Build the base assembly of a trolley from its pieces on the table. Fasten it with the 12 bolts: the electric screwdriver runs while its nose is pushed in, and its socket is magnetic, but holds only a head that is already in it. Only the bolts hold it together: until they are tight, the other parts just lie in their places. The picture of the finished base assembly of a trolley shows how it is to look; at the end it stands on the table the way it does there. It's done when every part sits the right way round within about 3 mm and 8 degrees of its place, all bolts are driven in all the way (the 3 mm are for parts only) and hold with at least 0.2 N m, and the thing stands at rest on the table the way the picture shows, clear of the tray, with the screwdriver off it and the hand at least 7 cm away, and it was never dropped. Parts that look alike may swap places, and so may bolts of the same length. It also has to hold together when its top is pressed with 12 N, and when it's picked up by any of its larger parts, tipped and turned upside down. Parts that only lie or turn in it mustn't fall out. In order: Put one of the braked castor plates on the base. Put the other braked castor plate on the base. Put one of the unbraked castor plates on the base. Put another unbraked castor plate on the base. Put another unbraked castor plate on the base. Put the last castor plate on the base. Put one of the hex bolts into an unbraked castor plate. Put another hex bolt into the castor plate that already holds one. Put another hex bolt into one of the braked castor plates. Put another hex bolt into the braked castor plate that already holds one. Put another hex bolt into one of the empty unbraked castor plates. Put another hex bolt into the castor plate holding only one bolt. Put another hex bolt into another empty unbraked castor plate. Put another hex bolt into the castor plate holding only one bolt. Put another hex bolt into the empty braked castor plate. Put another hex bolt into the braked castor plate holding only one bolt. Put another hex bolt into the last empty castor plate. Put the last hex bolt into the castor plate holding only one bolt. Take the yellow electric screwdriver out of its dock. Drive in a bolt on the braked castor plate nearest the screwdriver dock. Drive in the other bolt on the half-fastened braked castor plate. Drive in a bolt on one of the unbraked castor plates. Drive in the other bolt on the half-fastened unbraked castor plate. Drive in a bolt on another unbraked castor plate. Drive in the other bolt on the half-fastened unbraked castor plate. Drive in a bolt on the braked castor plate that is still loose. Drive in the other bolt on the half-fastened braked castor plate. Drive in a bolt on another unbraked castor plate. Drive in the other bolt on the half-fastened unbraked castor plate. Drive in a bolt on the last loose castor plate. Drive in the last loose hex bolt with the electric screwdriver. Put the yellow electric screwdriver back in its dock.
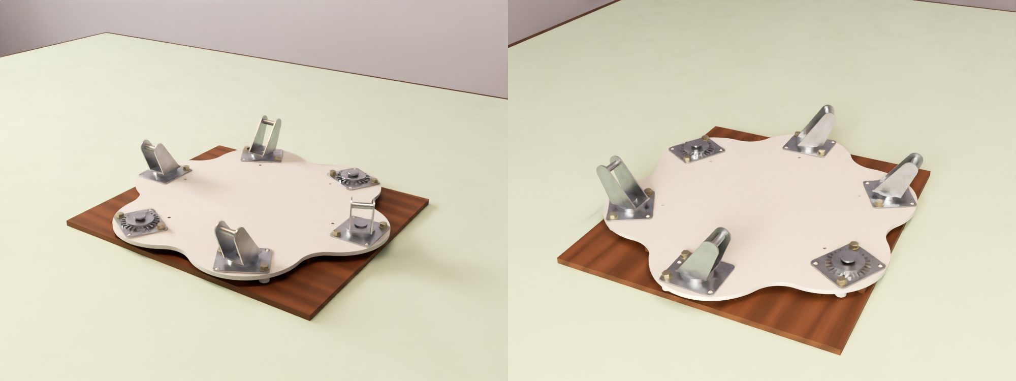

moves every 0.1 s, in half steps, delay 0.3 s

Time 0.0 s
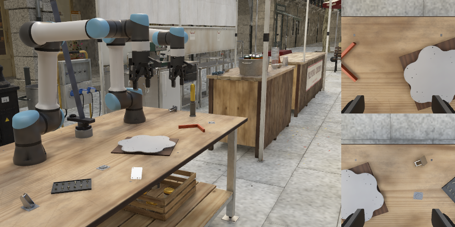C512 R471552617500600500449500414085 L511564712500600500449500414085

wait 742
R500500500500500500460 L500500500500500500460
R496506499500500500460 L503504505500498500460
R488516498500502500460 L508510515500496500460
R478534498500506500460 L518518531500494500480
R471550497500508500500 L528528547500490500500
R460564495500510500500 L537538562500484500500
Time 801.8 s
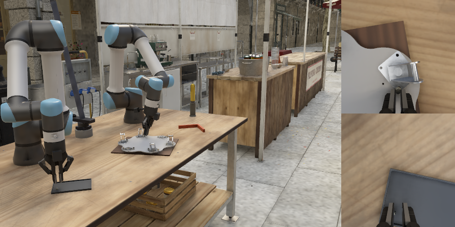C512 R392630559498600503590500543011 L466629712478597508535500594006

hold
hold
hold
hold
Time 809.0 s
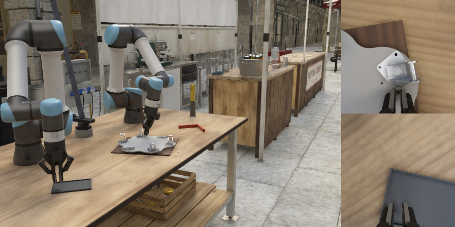C512 R392630559498600503590500543011 L467629712478597508535500594006

hold
hold
hold
hold
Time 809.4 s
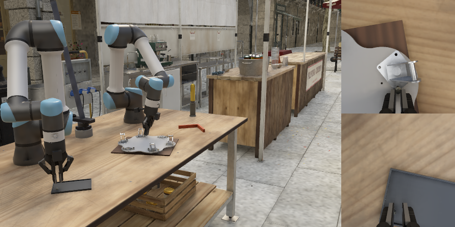C512 R392630559498600503590500543011 L467629712478597508535500594006

hold
hold
hold
hold
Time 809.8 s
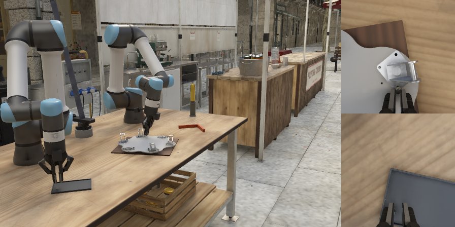C512 R392630559498600503590500543011 L467629712478597508535500594006

hold
hold
hold
hold
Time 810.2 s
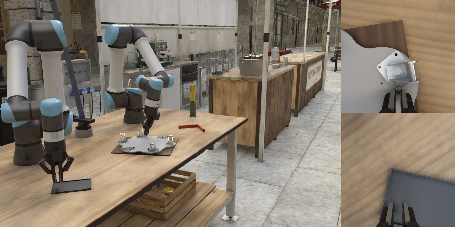C512 R392630559498600503590500543011 L467629712478597508535500594006

hold
hold
hold
hold
hold
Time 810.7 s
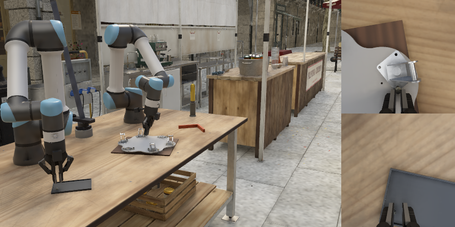C512 R392630559498600503590500543011 L467629712478597508535500594006

hold
hold
hold
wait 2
R498498499502498501503
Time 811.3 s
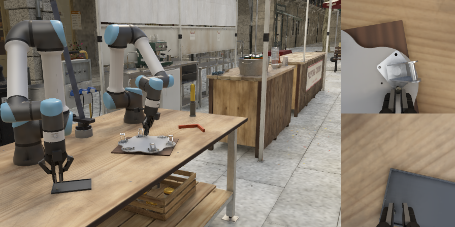C512 R392630559498600503590500543011 L467629712478597508535500594006

R497494497504496501500 L499502502
R495492496504494501494 L499498502
R492494494506492502500 L500494500
R492498494505492504500 L500492500
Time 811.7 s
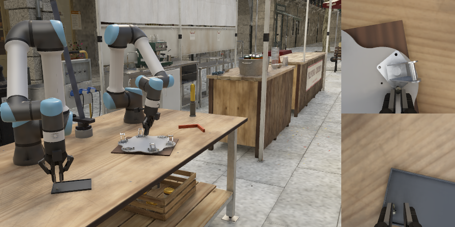C512 R392629559498600504590500544014 L467629712478597508535500594006

R495504496503494503500
L500498500
R500502500
R500500500
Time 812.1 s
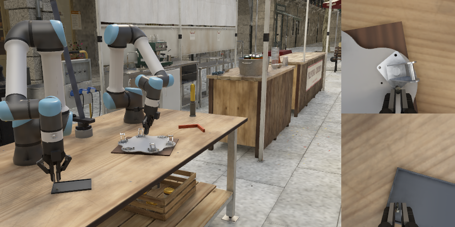C512 R390628558496600507587500549008 L467628712479597508535500594006

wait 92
R500504500
R502508501500502500500 L498500499
R502514501500506500500 L500502497
R502518501500506500500 L501504498
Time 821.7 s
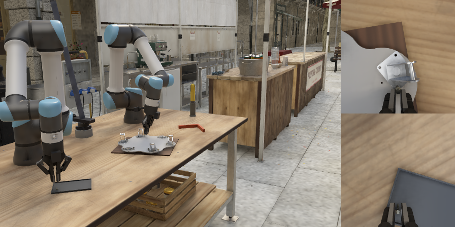C512 R390629558496600507587500549008 L467628712479597508535500594006

R500518503 L500504500
R499514502500502500500 L500506500
R498510499 L500506500
R501506498 L500506500
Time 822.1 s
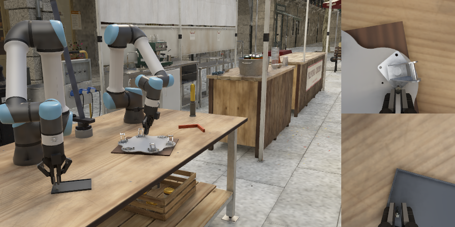C512 R390631558496600508588500547008 L467628712479597508535500594006

R506504499
R508502499 L500502500
R510500498
R508502496
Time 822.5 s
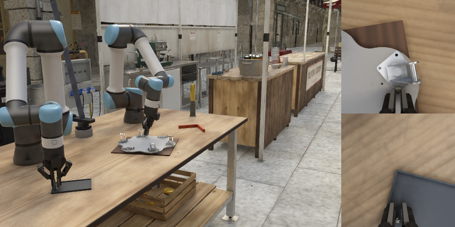C512 R390634558496600508589500546008 L467630712478597508535500594006

hold
R500502503
R499502504
R499502504
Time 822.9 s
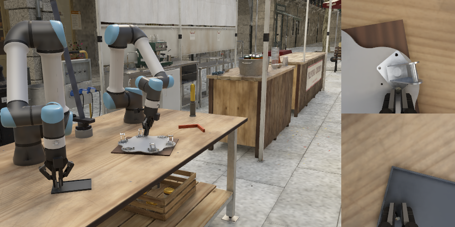C512 R392635558496600508589500546008 L467630712479597508535500594006

hold
R500502500500500500497
hold
hold
